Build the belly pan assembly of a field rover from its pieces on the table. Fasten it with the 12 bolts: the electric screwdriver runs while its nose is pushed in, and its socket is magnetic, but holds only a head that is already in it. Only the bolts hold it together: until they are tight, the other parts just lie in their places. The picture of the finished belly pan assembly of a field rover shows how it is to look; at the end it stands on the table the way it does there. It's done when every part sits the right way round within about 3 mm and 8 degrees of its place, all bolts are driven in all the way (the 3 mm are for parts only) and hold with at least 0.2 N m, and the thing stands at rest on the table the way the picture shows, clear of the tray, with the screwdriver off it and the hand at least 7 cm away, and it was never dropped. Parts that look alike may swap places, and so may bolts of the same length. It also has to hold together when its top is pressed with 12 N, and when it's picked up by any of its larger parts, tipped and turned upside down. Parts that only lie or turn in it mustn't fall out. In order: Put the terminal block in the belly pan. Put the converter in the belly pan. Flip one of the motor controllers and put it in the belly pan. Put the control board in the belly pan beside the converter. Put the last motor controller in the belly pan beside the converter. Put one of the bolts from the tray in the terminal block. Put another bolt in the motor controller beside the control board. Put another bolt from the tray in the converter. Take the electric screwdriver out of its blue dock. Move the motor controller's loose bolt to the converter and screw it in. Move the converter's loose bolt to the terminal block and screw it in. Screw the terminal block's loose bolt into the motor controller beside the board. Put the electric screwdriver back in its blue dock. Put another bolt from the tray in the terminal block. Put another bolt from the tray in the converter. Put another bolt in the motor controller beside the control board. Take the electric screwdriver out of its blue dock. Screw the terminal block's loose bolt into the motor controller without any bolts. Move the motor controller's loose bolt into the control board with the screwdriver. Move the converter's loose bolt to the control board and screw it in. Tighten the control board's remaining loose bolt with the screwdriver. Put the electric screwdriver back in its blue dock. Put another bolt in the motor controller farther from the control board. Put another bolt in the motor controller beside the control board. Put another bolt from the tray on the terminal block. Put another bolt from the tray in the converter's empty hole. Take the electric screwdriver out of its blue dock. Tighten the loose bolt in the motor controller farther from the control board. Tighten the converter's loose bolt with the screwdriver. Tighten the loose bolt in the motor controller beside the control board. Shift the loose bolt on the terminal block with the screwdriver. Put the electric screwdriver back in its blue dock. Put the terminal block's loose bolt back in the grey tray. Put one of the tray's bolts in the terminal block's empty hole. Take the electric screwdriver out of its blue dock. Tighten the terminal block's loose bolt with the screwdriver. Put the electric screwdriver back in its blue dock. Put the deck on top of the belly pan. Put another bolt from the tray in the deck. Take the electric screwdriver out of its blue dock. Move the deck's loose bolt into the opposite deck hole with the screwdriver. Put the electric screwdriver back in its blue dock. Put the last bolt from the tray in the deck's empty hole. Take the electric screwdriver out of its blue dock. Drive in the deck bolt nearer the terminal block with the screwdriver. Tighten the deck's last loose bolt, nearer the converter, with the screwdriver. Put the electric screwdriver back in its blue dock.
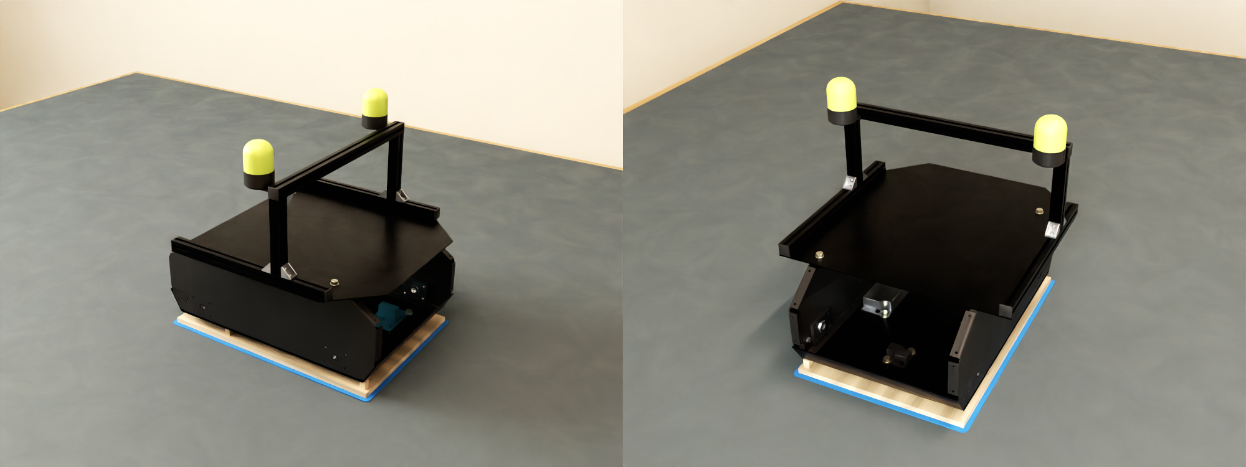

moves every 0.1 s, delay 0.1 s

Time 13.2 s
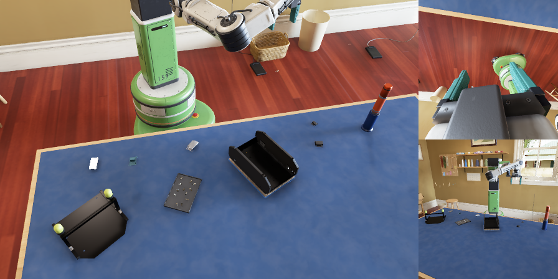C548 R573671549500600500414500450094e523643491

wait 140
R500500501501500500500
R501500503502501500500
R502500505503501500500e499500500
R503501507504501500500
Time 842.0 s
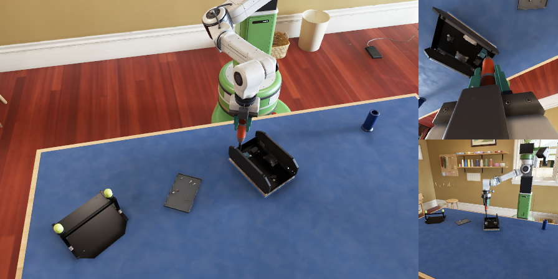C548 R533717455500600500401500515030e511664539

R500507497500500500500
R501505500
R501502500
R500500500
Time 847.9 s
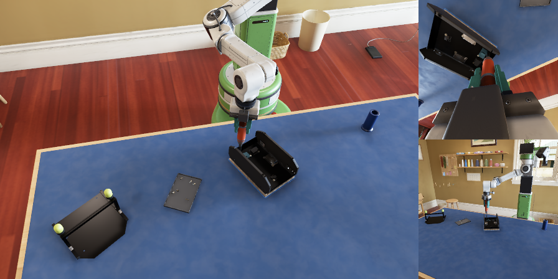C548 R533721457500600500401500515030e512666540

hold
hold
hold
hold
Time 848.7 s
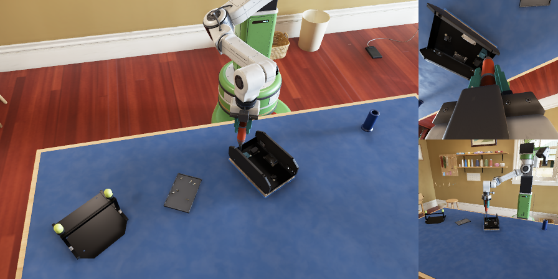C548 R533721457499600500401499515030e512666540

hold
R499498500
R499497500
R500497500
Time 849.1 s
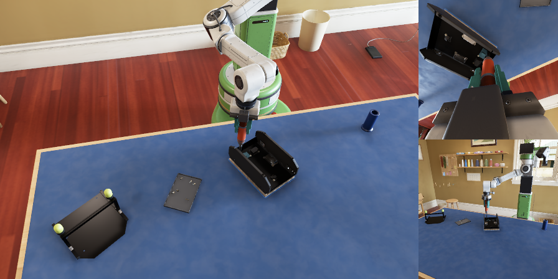C548 R533721457499600500401499515030e512666540

hold
hold
R500499500
R500500500
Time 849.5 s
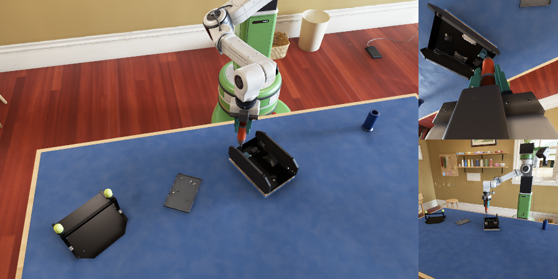C548 R533721457500600500401500515030e512666540

hold
R500500500
hold
hold
hold
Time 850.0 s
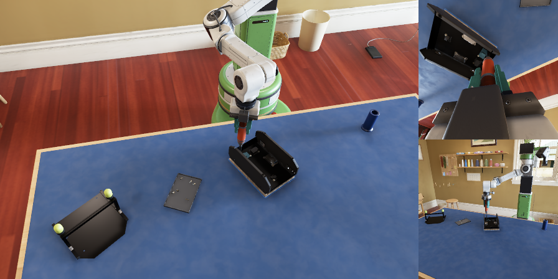C548 R533721457500600500401500515030e512666540

hold
hold
hold
hold
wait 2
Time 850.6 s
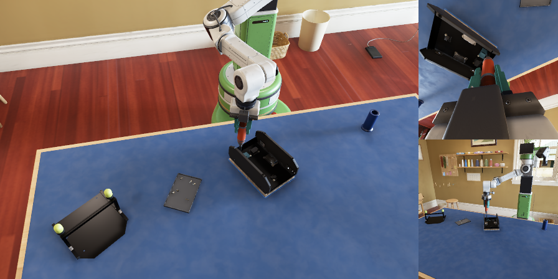C548 R533721457499600500401499515030e512666540

hold
R500500500
R500502500
hold
R500503500
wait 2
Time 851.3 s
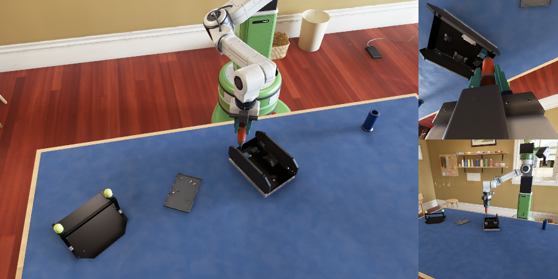C548 R533721457500600500401500515030e512666540

R501502500
R501503500
hold
hold
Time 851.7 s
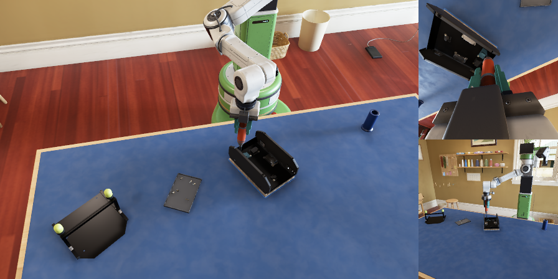C548 R533722457499600500401499515030e512666540

hold
hold
R500503500
hold
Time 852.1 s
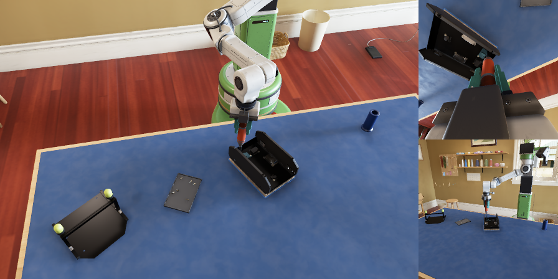C548 R533722457500600500401500515030e512666540

hold
hold
hold
R501503500
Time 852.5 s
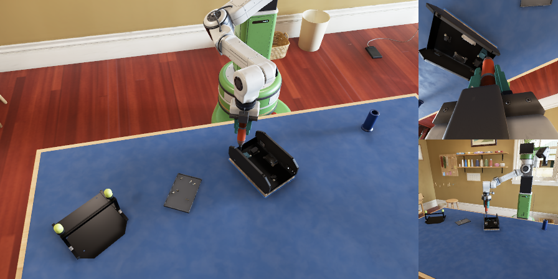C548 R533722456500600500401500515030e512666540

hold
hold
R500503500
hold
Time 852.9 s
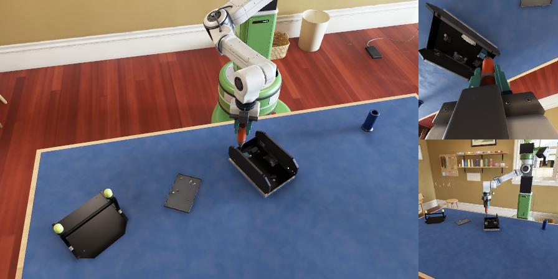C548 R533722456500600500401499515030e512666540

hold
hold
R501503500
hold
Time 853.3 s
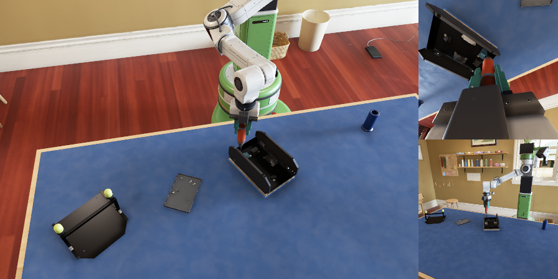C548 R533722456500600500401500515030e512666540

hold
R500503500
hold
hold
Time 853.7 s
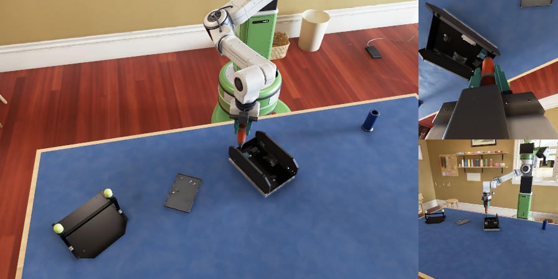C548 R533722456500600501401500515030e512666540

hold
R501503500
hold
hold
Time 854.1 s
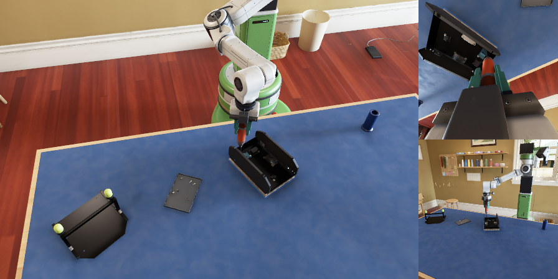C548 R533722456499600500401499515030e512666540

hold
Re575593495
hold
hold
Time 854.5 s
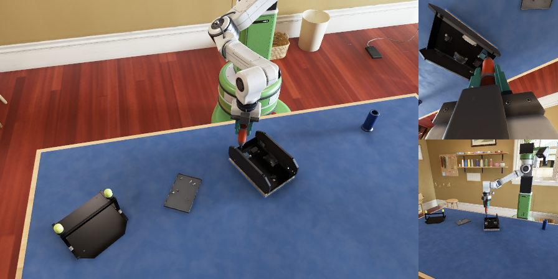C548 R535721453499600499401499513029e525683537

hold
hold
hold
hold
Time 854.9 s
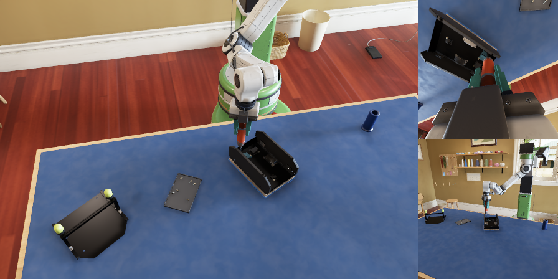C548 R533722456499600497401499515030e531690539

hold
hold
hold
R504502501
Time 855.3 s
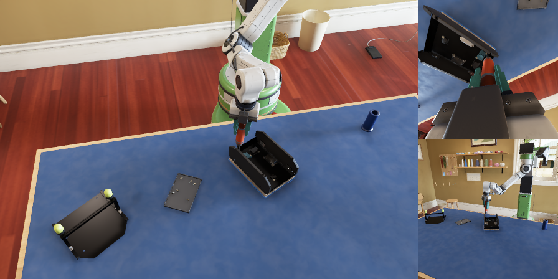C548 R532723456496600499401496516030e531689539

hold
hold
hold
hold
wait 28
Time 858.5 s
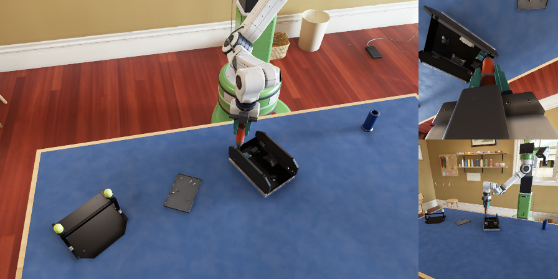C548 R532723456496600499401496516030e531689539

R504499501
R504495501e496495499
R504488501e490489498
R504483501e485484498
R509481500e484482498
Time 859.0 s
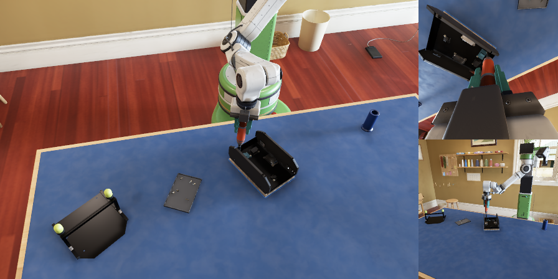C548 R533720456498600500401498515030e529687538

R518483499e486482496
R524488499e489484496
R523494500500500499500e491487497
R515497501e494491498
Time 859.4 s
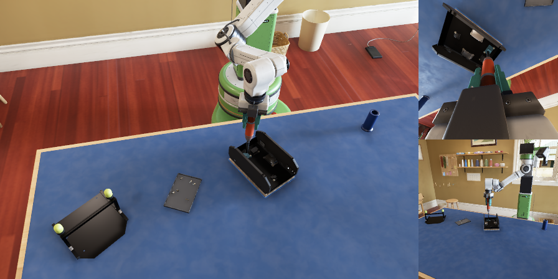C548 R541714456499600500401499515030e523680537

R507498500
hold
R500499500
hold
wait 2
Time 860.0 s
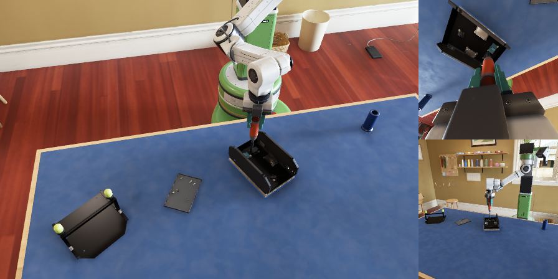C548 R544714456500600500401500515030e522678536

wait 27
R501501502500500501500e498499502
R503505503e496498504
R502507503e495497504
R501507502e495496504
R500506501e495495503
